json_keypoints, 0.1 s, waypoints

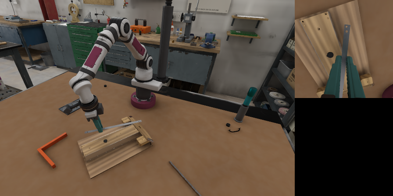R 410 -30 105, -17 4 -98, -81 -57 12, 10. Camera 785 337 599, -78 -30 -55, -39 92 4
{"arm": {"points": [430.8, -35.1, 223.2, 422.4, -21.6, 103.3, 398.2, -38.7, 106.8]}}

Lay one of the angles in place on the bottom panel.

{"arm": {"points": [432.8, -40.1, 206.8, 440.0, -28.8, 86.8, 424.9, -51.2, 86.8]}}
